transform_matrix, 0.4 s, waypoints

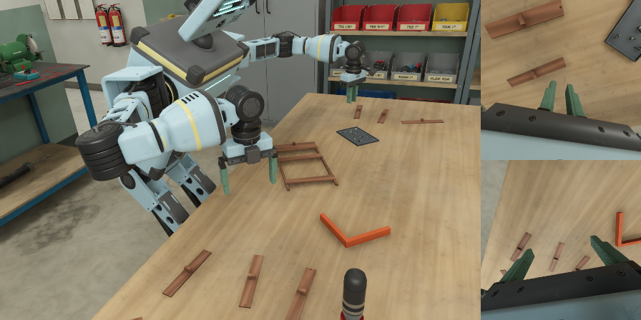R 430 -329 173, 0 0 -100, 71 70 0, 110. L 490 581 79, -1 0 -100, -49 -87 1, 20. Base. Camera 800 -1059 674, -42 78 -47, 90 44 -7
right matrix: -0.703 0.711 0.000 0.430 0.711 0.703 -0.004 -0.329 -0.003 -0.003 -1.000 0.173; gripper: 0.110
left matrix: 0.874 -0.486 -0.010 0.490 -0.486 -0.874 -0.001 0.581 -0.008 0.006 -1.000 0.079; gripper: 0.020
base: 0.000 0.000 0.000

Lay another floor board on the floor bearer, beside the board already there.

right matrix: -0.703 0.711 -0.001 0.430 0.711 0.703 -0.004 -0.329 -0.002 -0.003 -1.000 0.173
left matrix: 0.997 0.071 -0.001 0.512 0.071 -0.997 0.001 0.639 -0.001 -0.001 -1.000 0.063
